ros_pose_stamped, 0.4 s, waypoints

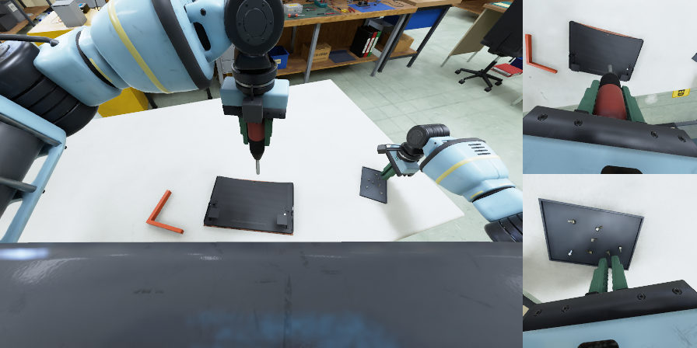R 530 -487 793, 0 0 -100, 100 0 0, 9. L 433 9 1088, -2 0 -100, -11 -99 0, 36. Base. Head 0 56. Camera 152 0 1364, 56 0 -83, 0 -100 0
right_pose: {position: {x: 0.5297, y: -0.4872, z: 0.7926}, orientation: {x: 0.707, y: 0.708, z: 0.000, w: 0.001}}
right_gripper: {position: 0.0085}
left_pose: {position: {x: 0.4326, y: 0.0095, z: 1.0876}, orientation: {x: 0.998, y: -0.057, z: -0.009, w: 0.002}}
left_gripper: {position: 0.0362}
base: {forward: 0.0000, left: 0.0000, turn_left: 0.000}
head: {pan: -0.001, tilt: 0.978}

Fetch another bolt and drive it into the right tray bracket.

right_pose: {position: {x: 0.5296, y: -0.4859, z: 0.7781}, orientation: {x: 0.706, y: 0.708, z: 0.001, w: 0.001}}
right_gripper: {position: 0.0093}
left_pose: {position: {x: 0.4324, y: 0.0095, z: 1.0888}, orientation: {x: 0.998, y: -0.056, z: -0.009, w: 0.002}}
left_gripper: {position: 0.0002}
base: {forward: -0.0002, left: 0.0002, turn_left: 0.000}
